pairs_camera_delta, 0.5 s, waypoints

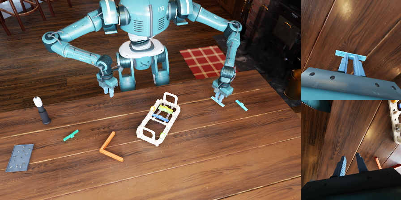R -227 -38 1305, -3 69 72, 78 47 -42, 31. L 406 -5 1417, -2 69 72, -60 -58 54, 17. Base. Camera 1074, 2 -69 -72

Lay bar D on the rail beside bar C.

R: position x=+0 y=+0 z=+0 | L: position x=-176 y=-20 z=-103 rotation rx=+0.4 ry=-9.3 rz=-9.7 grip=-17 | base forward=+0 left=+0 turn_left=+0.0
